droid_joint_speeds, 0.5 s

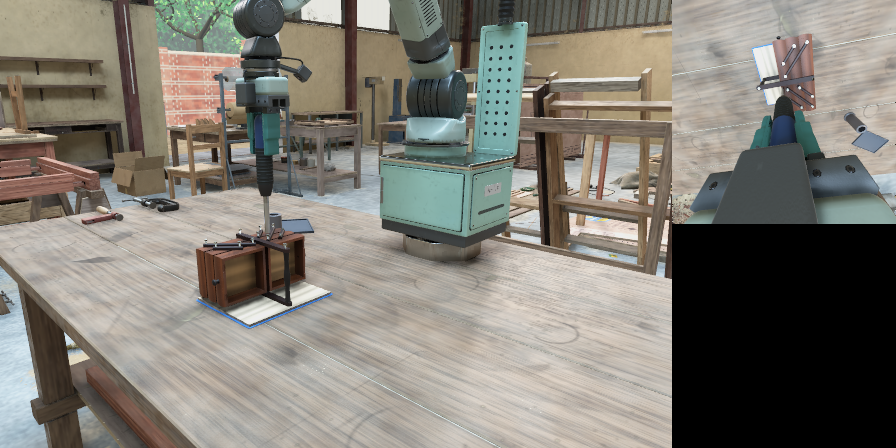R joints -11 30 -21 99 13 54 -17, 488 -70 294, 0 0 -100, 2 -100 0, 31. Camera 1030 668 389, -68 -69 -26, -71 70 -1

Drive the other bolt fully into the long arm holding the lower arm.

[0.02, -0.01, 0.00, 0.03, 0.00, -0.02, -0.03, 1.00]
